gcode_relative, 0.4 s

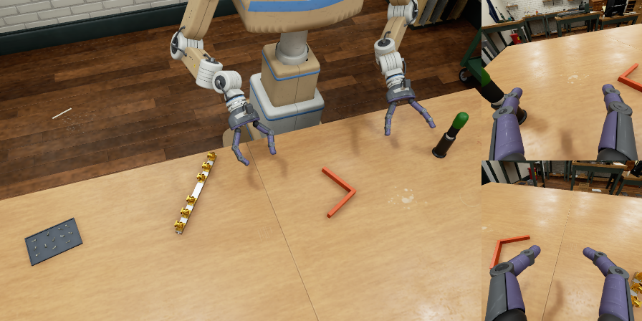R 497 -300 186, 87 16 -47, 18 -98 0, 69, tips 0 -43 146, 0 43 146. L 489 218 129, 94 -10 -34, -14 -99 -8, 126, tips 0 75 146, 0 -74 147. Base. Camera 1153 -562 1131, -56 18 -81, 29 96 1

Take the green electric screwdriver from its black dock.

T1 G91 G1 X0.0 Y0.0 Z0.0 A0.0 B0.0 C0.0 S69.9
T2 G91 G1 X6.3 Y80.6 Z22.5 A-3.7 B-12.1 C10.3 S126.1
T2 M100 (thumb) 0.0 -0.9 0.1
